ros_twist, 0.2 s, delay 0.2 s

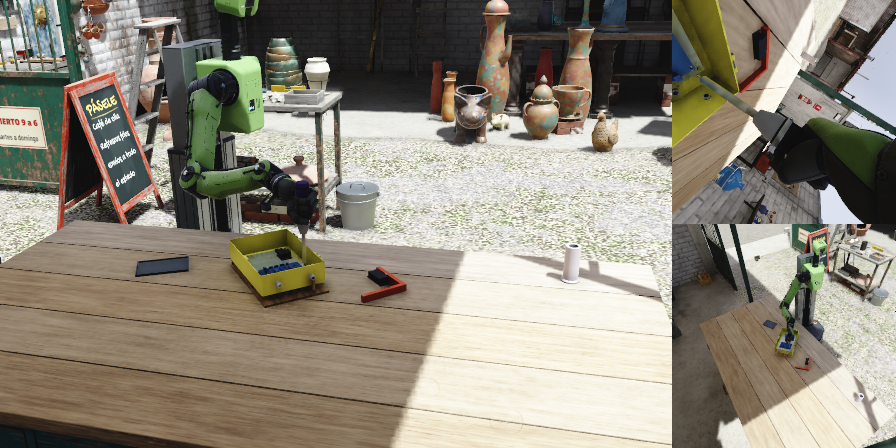R 634 -578 980, 42 -90 -12, 89 43 -13, 0, tips 36 62 104, 20 35 71, 5 34 71, -9 30 66. Base. Camera 1462 -1962 1590, -43 82 -37, 89 45 -3

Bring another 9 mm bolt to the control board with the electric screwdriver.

twist: {linear: {x: 0.008, y: 0.009, z: -0.009}, angular: {x: 0.00, y: -0.02, z: 0.03}}
gripper: {position: 0.000}
thumb: {thumb_x: 0.000, thumb_y: 0.000, thumb_z: 0.000}
index: {index_x: 0.000, index_y: 0.000, index_z: 0.000}
middle: {middle_x: 0.000, middle_y: 0.000, middle_z: 0.000}
ring: {ring_x: 0.000, ring_y: 0.000, ring_z: 0.000}
cmd_vel: {linear: {x: 0.000, y: 0.000}, angular: {z: 0.00}}
